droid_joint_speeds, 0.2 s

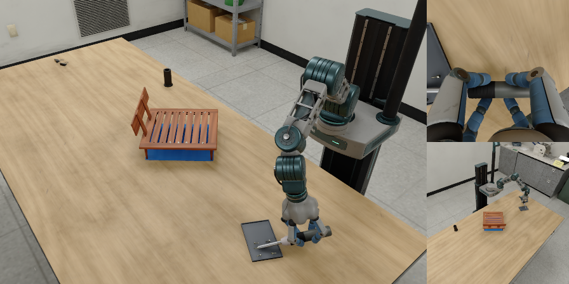R joints -28 15 42 92 -25 48 -66, 579 275 812, -15 25 -96, -11 96 27, 42, tips 0 -31 156, 32 0 156, 0 30 156, -30 0 156. Torso joints 550. Base. Camera 1289 658 1746, -52 -60 -61, -75 66 0

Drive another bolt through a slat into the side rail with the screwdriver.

[0.05, 0.00, 0.06, -0.10, -0.02, 0.05, -0.02, 0.83, 0.000, 0.000, 0.000, 0.000, 0.000, 0.000, 0.000, 0.000, 0.000, 0.000, 0.000, 0.000, 0.000, 0.000, 0.000, 0.00]
